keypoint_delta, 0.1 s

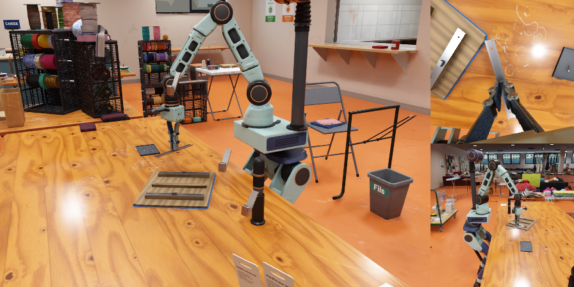R -191 531 1601, 1 100 1, -74 -1 67, 7. Base. Camera 620, -1 31 95, 100 2 0

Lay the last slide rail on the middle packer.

R507499457494500499509500495 B500500500
